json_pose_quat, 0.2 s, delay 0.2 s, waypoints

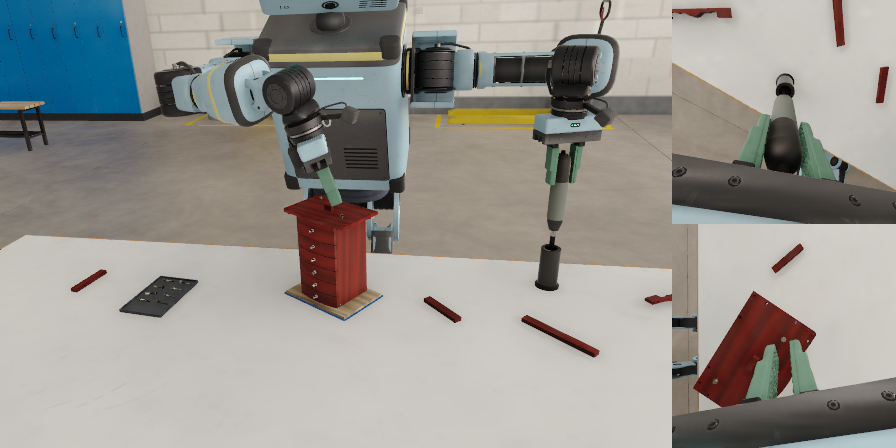R 523 84 234, -6 33 -94, 97 25 3, 15. L 382 501 237, -1 0 -100, 34 -94 0, 32. Base. Camera 1452 287 575, -90 -20 -38, -20 98 -4
{"right": {"position": [0.523, 0.084, 0.234], "rotation": [0.124, -0.600, -0.782, -0.114], "gripper": 0.015}, "left": {"position": [0.382, 0.501, 0.237], "rotation": [0.000, 0.985, 0.173, -0.006], "gripper": 0.032}, "base": [0.000, 0.000, 0.000]}

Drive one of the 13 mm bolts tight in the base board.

{"right": {"position": [0.525, 0.023, 0.244], "rotation": [0.105, -0.552, -0.820, -0.112], "gripper": 0.020}, "left": {"position": [0.384, 0.491, 0.297], "rotation": [0.002, 0.986, 0.166, -0.001], "gripper": 0.000}}
